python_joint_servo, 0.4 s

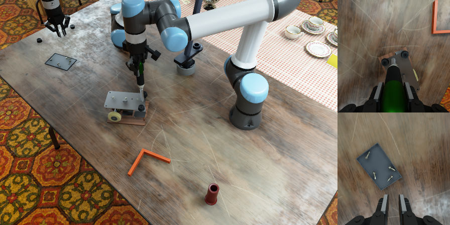R joints -41 -23 131 109 90 -117, 383 -517 951, 0 1 -100, -97 25 0, 16. L joints 33 -5 102 98 90 -41, 369 57 1054, 0 -1 -100, 96 27 0, 31. Camera 925 739 1859, -46 -43 -78, -68 73 0
right.servo_j([-0.716, -0.395, 2.291, 1.903, 1.566, -2.034])
right.gripper.move(0.016)
left.servo_j([0.578, -0.079, 1.786, 1.718, 1.565, -0.722])
left.gripper.move(0.031)

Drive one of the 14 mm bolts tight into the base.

right.servo_j([-0.715, -0.395, 2.291, 1.904, 1.567, -2.033])
left.servo_j([0.577, -0.079, 1.798, 1.729, 1.565, -0.722])
left.gripper.move(0.001)
